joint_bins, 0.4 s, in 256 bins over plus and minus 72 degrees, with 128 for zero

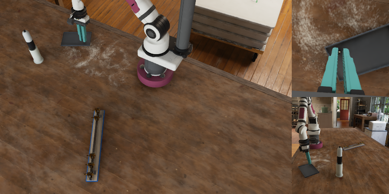R joints 94 44 101 2 43 60, 4 -410 794, 14 1 -99, 6 -100 -1, 9. Camera 763 382 1848, -48 -27 -84, -49 87 -1

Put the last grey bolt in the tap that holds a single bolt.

127 129 128 129 127 129 30
